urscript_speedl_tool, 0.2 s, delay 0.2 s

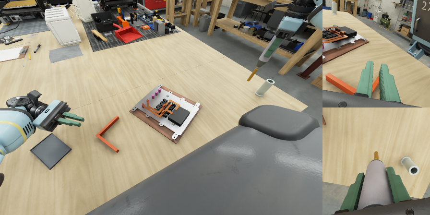R 442 249 484, -1 100 0, 60 0 80, 36. L -317 397 242, 97 18 -17, -17 -1 -98, 12. Base. Head -28 52. Camera 528, 0 79 61, 100 0 0

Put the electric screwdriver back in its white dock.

speedl(in_tool([-0.143, 0.156, -0.002, 0.00, 0.00, 0.00]), a=5) # right
rq_move(210) # right
speedl(in_tool([0.000, 0.000, 0.000, 0.00, 0.00, 0.00]), a=5) # left
rq_move(228) # left
set_base([0.000, 0.000, 0.00])
set_head([0.00, 0.00])
